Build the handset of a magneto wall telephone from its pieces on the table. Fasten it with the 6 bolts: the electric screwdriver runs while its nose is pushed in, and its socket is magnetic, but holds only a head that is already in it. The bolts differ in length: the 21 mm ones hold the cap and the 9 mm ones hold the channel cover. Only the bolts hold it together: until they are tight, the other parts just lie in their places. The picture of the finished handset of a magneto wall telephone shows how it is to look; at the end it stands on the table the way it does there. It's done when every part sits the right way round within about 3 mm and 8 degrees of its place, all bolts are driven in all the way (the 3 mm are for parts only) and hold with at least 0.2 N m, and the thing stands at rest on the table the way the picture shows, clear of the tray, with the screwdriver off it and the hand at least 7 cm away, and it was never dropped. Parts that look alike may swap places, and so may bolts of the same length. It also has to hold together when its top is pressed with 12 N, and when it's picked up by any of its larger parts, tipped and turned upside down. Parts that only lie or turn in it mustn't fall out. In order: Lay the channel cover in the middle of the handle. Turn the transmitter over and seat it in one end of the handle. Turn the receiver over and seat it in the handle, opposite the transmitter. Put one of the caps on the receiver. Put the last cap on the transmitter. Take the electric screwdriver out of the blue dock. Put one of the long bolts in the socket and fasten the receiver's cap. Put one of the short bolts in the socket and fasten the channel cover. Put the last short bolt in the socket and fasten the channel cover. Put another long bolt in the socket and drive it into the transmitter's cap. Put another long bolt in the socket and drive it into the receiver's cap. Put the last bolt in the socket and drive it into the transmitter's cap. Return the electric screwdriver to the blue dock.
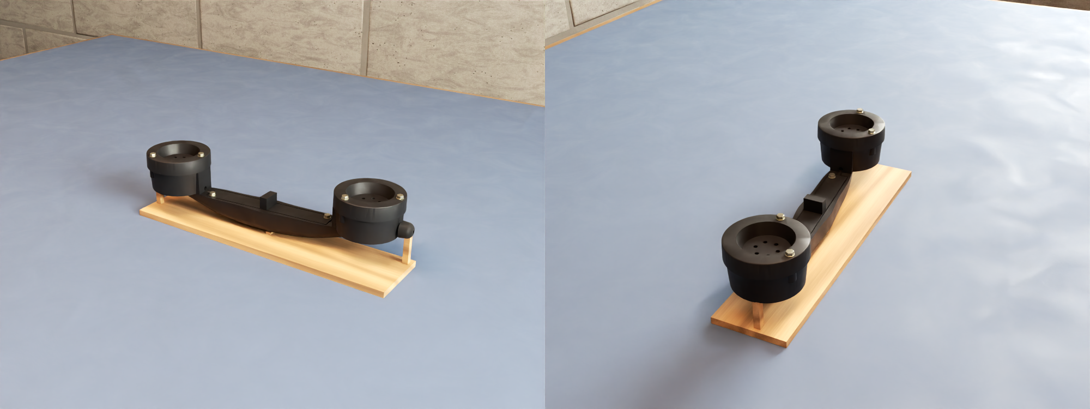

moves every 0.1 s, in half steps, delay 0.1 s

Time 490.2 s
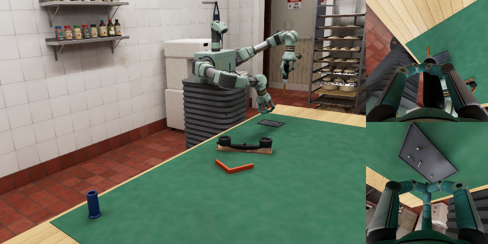C517 R631645762531591527413516547000t500491631i507504631m494504630e559579705 L673591802492599494576503435028t500493638i496484643m458502643e678536877

R500474488486422445500 L464474430488544504500
R500474488484424444500 L464476432488544504500
R502476486480426442500 L464474430488544504500
R500476484479428438500 L462476431488544504500
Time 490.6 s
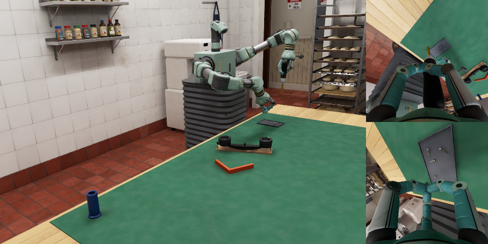C517 R632641761544582537411546504000t500491631i507504631m494504630e549580701 L667587790487599491557500418028t500493638i496484643m458502643e678534867

R501476482475432437500 L461476429488544504500
R501476480474434435500 L461478427486542502500
R503478477470438434500 L461480429486542502500
R503480477468440432500 L462484431486544502500
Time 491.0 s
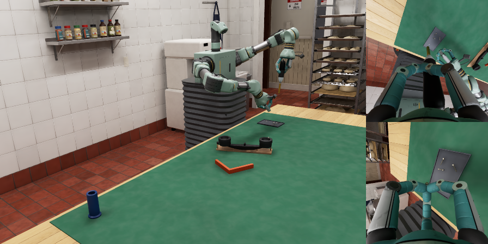C517 R632637757554570547439571465000t500491631i507504631m494504630e540581699 L661584778483598489534495406028t500493638i496484643m458502643e676534856

R503482479465444428500 L462492433486544502500
R503482479465446426500 L460498433486542502500
R503484477463450425500 L463502437486540502500
R505484477461452425500e459580512 L466506444486536502500
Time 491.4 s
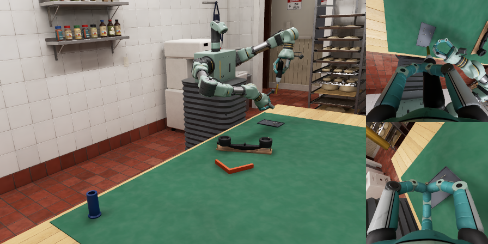C517 R634634754564555554486577437000t500491631i507504631m494503630e532586699 L654583766479597486510488401028t500493638i496484643m458502643e673534845

R505484477459458423500 L471506452488532500500
R503484477459462423500 L474508461488526500500
R500484484467472438500 L479504469490522499500
R499488490478484463500 L482504474492518501500
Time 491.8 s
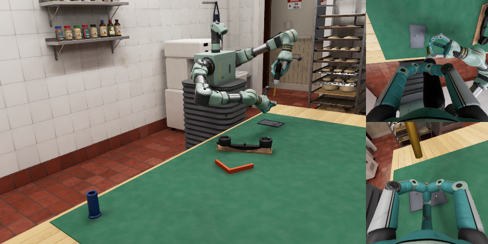C517 R635631749570539559533556424000t500491631i507504631m494503630e525599701 L649585757476596484492481402028t500493638i496484643m458502643e670537837

L488504484
hold
R501498504500500498500 L498498500
hold
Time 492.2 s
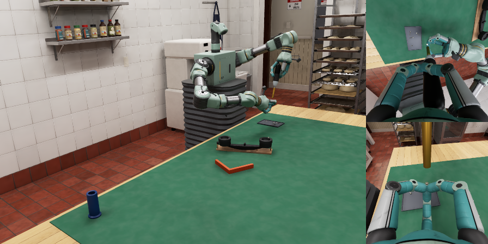C517 R634630748572535560542547423000t500491631i507504631m494503630e523603703 L648586754475595483486479403028t500493638i496484643m458502643e670539834

hold
hold
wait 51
L499498504
L498510502
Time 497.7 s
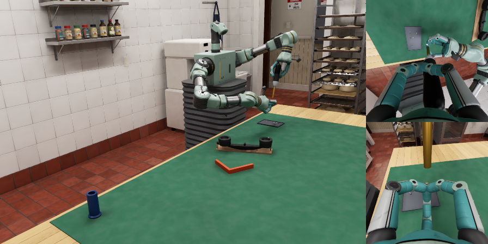C517 R634630748572534560543547423000t500491631i507504631m494503630e522604703 L648586754475595483486479403028t500493638i496484643m458502643e670539834

L496526501
L494536499
L494536499
L496524499
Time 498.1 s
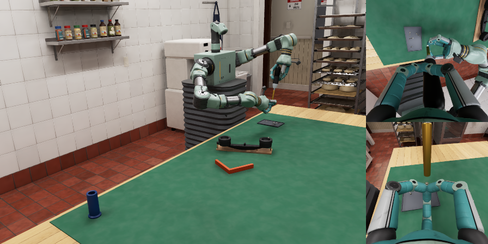C517 R634630748572534560542547423000t500491631i507504631m494503630e522604703 L647591753475595483486479403028t500493638i496484643m458502643e670541833

hold
hold
L499496504500502500500
hold
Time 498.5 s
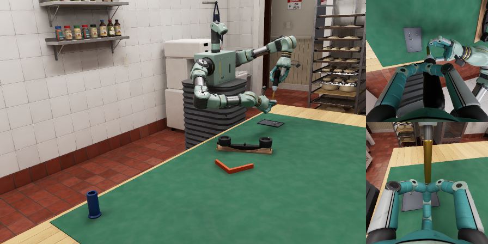C517 R634630748572534560543547423000t500491631i507504631m494503630e522604703 L647594753475595483486479403028t500493638i496484643m458502643e671543833

hold
hold
R501496504
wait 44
L499496504
L499498504
L499500504
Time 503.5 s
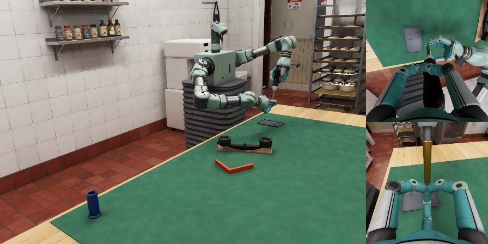C517 R635630748572534560543547423000t500491631i507504631m494503630e523604703 L646594753475595483485479403028t500493638i496484643m458502643e671543832

L499502504
L499502504
L497502505
R498496502
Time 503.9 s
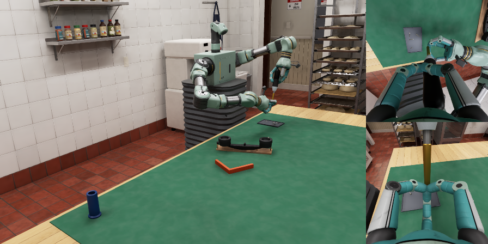C517 R635630748572534560543547423000t500491631i507504631m494504630e523604703 L646595753475595483485479403028t500493638i496484643m458502643e671544833

hold
Rt500502499i497498498
hold
hold
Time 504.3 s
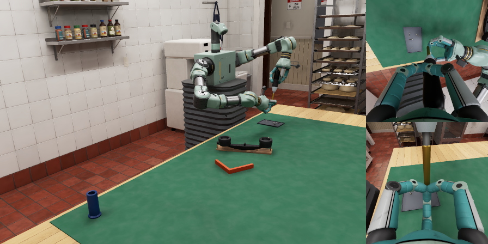C517 R634630748572534560543547423000t500492631i507504631m494504630e522604703 L646595753475595483485479403028t500493638i496484643m458502643e671544833

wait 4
L500496502498502500500
L498494500498512498500
L498494498495524497500
L495492497493536495500
L495492497491544493500
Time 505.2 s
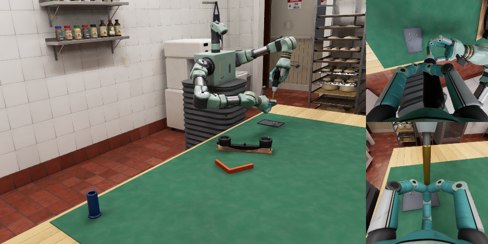C517 R634630748572534560543547423000t500492631i507504631m494504630e522604703 L646595753475595484480478405028t500493638i496484643m458502643e671544832

L493494497491546491500
L492496497491546491500
L492498497491546491500
L493496497493538495500
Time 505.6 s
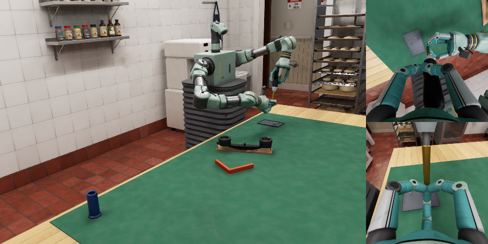C517 R634630748572534560543547423000t500492631i507504631m494504630e522604703 L645595751475596485455475414028t500493638i496484643m458502643e669543830

R501498504 L500496500498510500500
Ri498498499 L503494506503482506500
L506496511507462507500
L504496514509454509500
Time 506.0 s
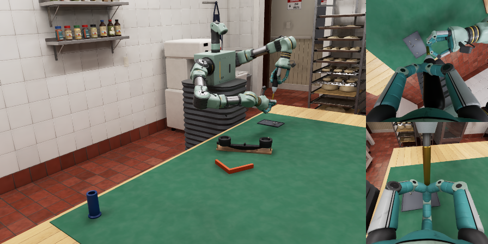C517 R634630748572534560543547423000t500492631i506504631m494503630e522604703 L645595751475596486446474420028t500493638i496484643m458502643e669543829

Rm502499499 L504498514509454509500
L502498512509452509500
L502498512509454509500
L502498512509454507500
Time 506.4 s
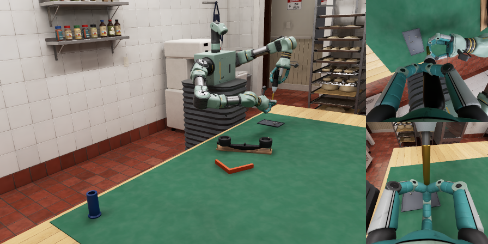C517 R635630748572534560543547423000t500492631i506504631m494503630e523604703 L646595752474595484470477408028t500493638i496484643m458502643e670544831

L502500512509454509500
L502498512509454509500
L500498512509454509500
L498496512507454509500
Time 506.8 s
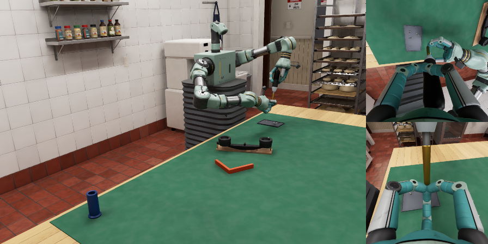C517 R635630748572534560543547423000t500492631i506504631m494503631e523604703 L646595753475595483497481402028t500493638i496484643m458502643e672544833

L498496512507454507500
L498496514507454509500
L498496514509454509500
L498498514509454509500
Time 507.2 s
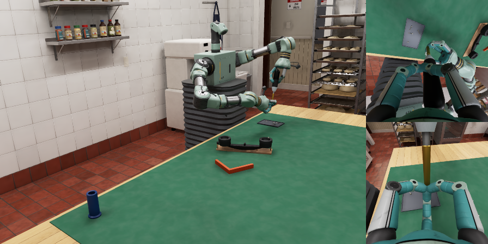C517 R635630748572534560543547423000t500492631i506504631m494503631e522604703 L646595755475595481524486404028t500493638i496484643m458502643e673544836

L496498513509454509500
L495498511509454507500
L495496511509454509500
L495496511509454509500
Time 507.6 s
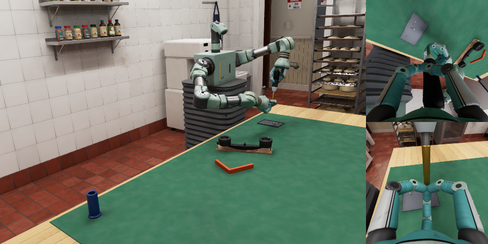C517 R635630748572534560542547423000t500492631i506504631m494503631e523604703 L646596757476595479549493413028t500493638i496484643m458502643e674545838

L496496513507454509500
L494496511507454507500
L494496511507454507500e501494506
L491496509509454509500
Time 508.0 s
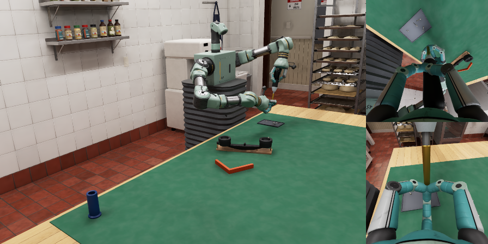C517 R635630748572534560543547423000t500492631i506504631m494503631e523604703 L645596758478595478571500429028t500493638i496484643m458502643e674545839

L491498509509454509500
L493496507509458509500
L495494507505472505500
Ri498497498 L499490506
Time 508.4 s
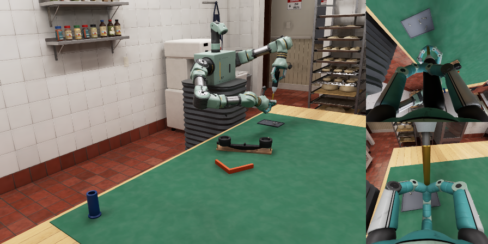C517 R635630748572534560542547423000t500492631i506504631m494503631e523604703 L644596759479595477587507450028t500493638i496484643m458502643e674543840

L501486506
L503482508
L503476508
L503476510
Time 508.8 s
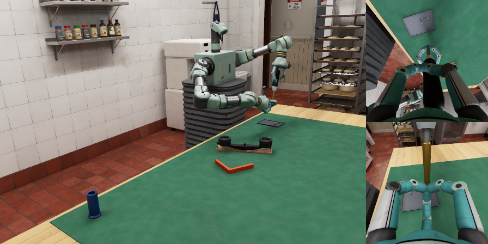C517 R635630748572534560543547423000t500492631i506504631m494503631e523604703 L644595759479595477589509456028t500493638i496484643m458502643e674543841

hold
hold
hold
hold
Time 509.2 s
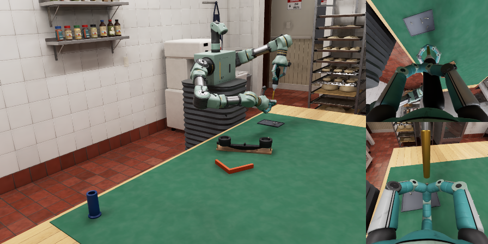C517 R635630748572534560543547423000t500492631i506504631m494503631e523604703 L644592760479595477589509456028t500493638i496484643m458502643e674541841

hold
hold
L499494504
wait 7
Rt500502500
hold
hold
Rt500502499i497497498
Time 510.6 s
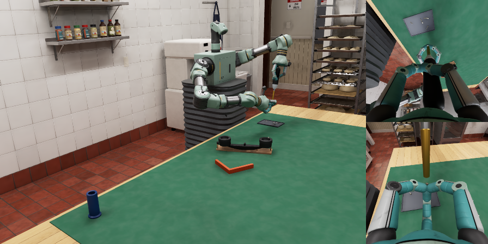C517 R635630748572534560543547423000t500492631i506504631m494503631e523604703 L644592760479595477589509456028t500493638i496484643m458502643e674541841

hold
Rm503499499
hold
hold
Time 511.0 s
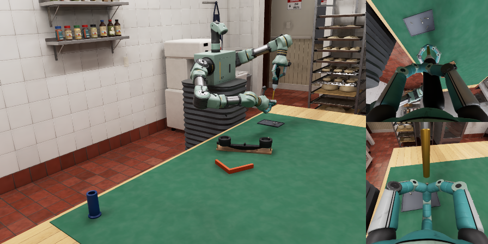C517 R635630748572534560543547423000t500492632i506504632m494503631e523604703 L644592760479595477589509456028t500493638i496484643m458502643e674541841

Rt500503499i496497497
hold
hold
Rm503498498
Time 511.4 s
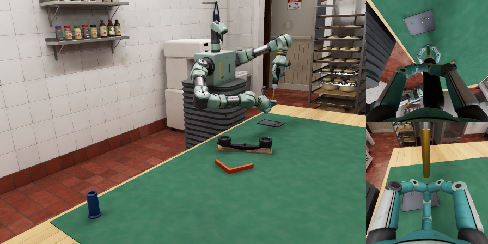C517 R635630748572534560543547423000t500492632i506504632m495503631e523604703 L644592760479595477589509456028t500493638i496484643m458502643e674541841

Ri496496497
hold
hold
Rt500503498
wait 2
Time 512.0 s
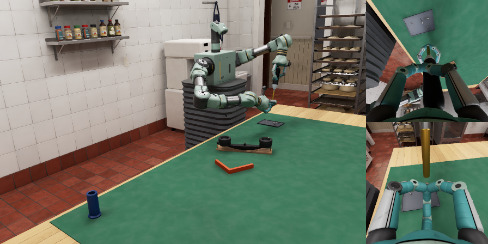C517 R635630748572534560543547423000t500492632i506504632m495503632e523604703 L644592760479595477589509456028t500493638i496484643m458502643e674541841

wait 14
L498500502
L496510499
L493518497
L494516499
L494510501
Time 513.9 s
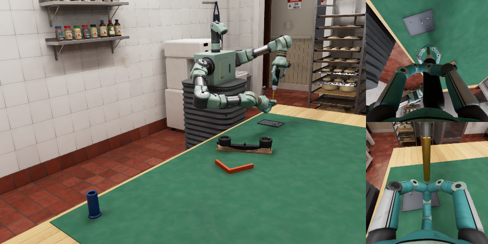C517 R635630748572534560543547423000t500492632i506504632m495503632e523604703 L644594759479595477589509456028t500493638i496484643m458502643e674542841

L494504503
L496502503
hold
hold
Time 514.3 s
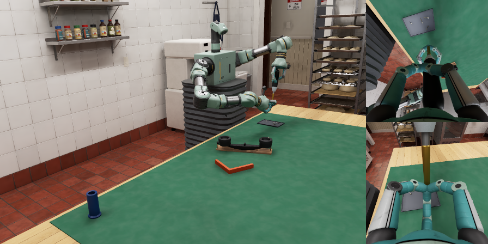C517 R635630748572534560542547423000t500492632i506504632m495503632e523604703 L643596759479595477589509456028t500493638i496484643m458502643e674543840

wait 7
L499496504500496500500
L497496505502484502500
L493494505505472503500
L491494505507462507500
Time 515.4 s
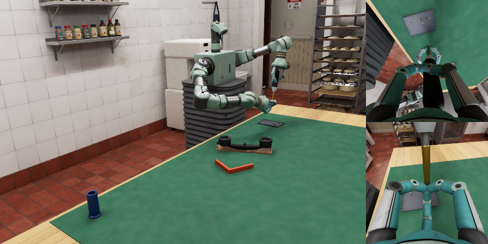C517 R635630748572534560542547423000t500492632i506504632m495503632e523604703 L643596759480595477591509460028t500493638i496484643m458502643e674543840

L491494505507458507500
L491496505507456509500
L489496506507454509500
L489496506507454509500
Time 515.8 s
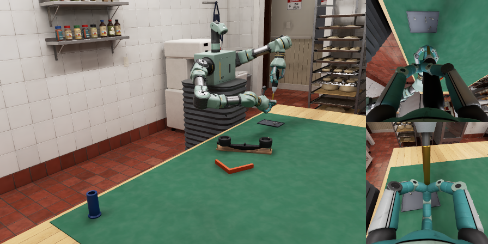C517 R635630748572534560543547423000t500492632i506504632m495503632e523604703 L642596760482595477598515483028t500493638i496484643m458502643e674543840

L491496505507464507500
Ri496496496 L498494502500492502500
L506494501495520497500
L510496501491540493500
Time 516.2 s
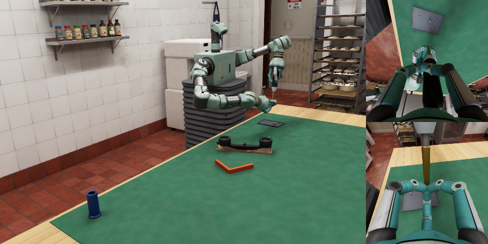C517 R635630748572534560543547423000t500492632i506504632m495503632e523604703 L641596760482596477598518500028t500493638i496484643m458502643e674542840

L512496502491546491500
L508498501491548491500
L506496501491546491500
L506496499491546491500
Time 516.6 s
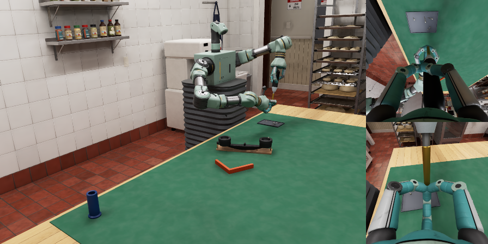C517 R635630748572534560543547423000t500492632i506504632m495503632e523604703 L643596759481595477596513474028t500493638i496484643m458502643e674543840

L506496499491546491500
L508496497491546491500
L506496497491546491500
L506496497491546491500
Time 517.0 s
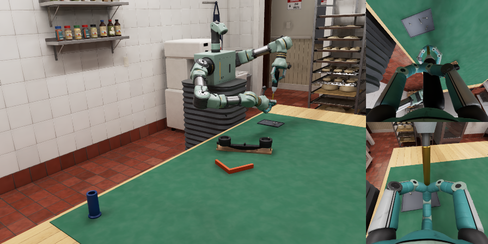C517 R635630748572534560543547423000t500492632i506504632m495503632e523604703 L644596759479595477586506449028t500493638i496484643m458502643e674544840

L504496497491546493500
L505496495491546493500
L505496495491546493500
L505496495491546491500
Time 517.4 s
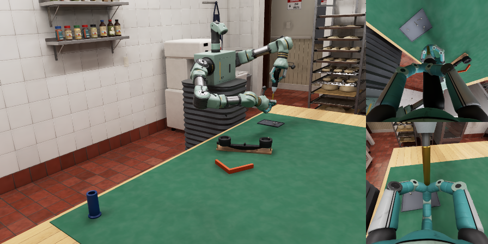C517 R635630748572534560542547423000t500492632i506504632m495503632e523604703 L645596757478595479569500427028t500493638i496484643m458502643e674544839

L503496495489546492500
L503496495489546492500
L501496496491546491500
L501496496491546491500
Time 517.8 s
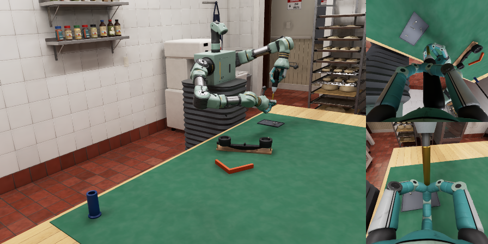C517 R635630748572534560542547423000t500492632i506504632m495503632e522604703 L645596756477595479547492412028t500493638i496484643m458502643e674544837

L501494494491546491500
L501494494491546493500
L499494492491546493500
L497494494491546493500
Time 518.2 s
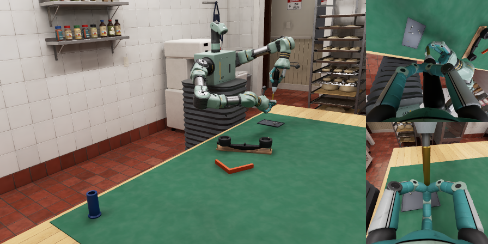C517 R635630748572534560542547423000t500492632i506504632m495503632e522604703 L646596755476595481521486403028t500493638i496484643m458502643e673544835

L497494494491546491500
L497496494491546491500
L497494496491540493500
L498492498493526497500
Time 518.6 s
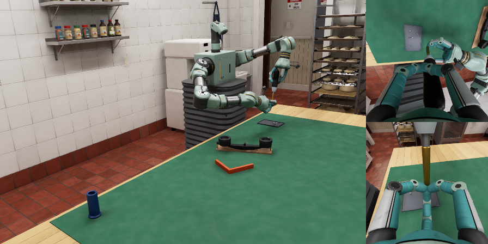C517 R635630748572534560543547423000t500492632i506505632m495503632e522604703 L645595753476596483494481402028t500493638i496484643m458502643e671543833

L498488502
L501484506
L501480508
L503476510500500500500
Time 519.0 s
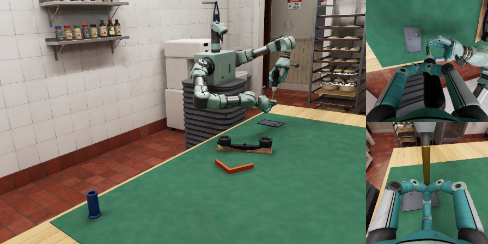C517 R635630748572534560543547423000t500492632i506504632m495503632e523604703 L645594753476595483485479403028t500493638i496484643m458502643e671543832

R498498502 L503476508
Rt500503498i496498497
Rt500504498i495498497m504498497
Ri494497496m505497496
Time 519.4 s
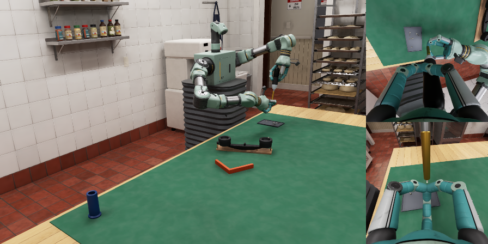C517 R634630748572534560543547423000t500493632i506503632m495503631e522604703 L646592754476596483485479403028t500493638i496484643m458502643e670541833

Rt500505497m506497496
Ri494496495
hold
hold
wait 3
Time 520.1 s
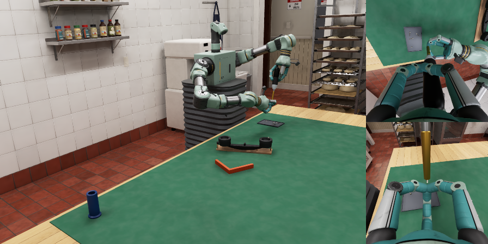C517 R634630748572534560543547423000t500494632i506503632m495503631e522604703 L646592753476596483485479403028t500493638i496484643m458502643e670541833

hold
hold
hold
hold
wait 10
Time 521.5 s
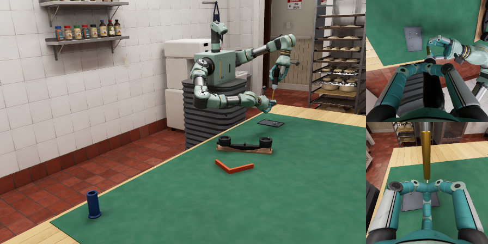C517 R634630748572534560543547423000t500494632i506503632m495503631e522604703 L646592753476596483485479403028t500493638i496484643m458502643e670541833

hold
hold
hold
hold
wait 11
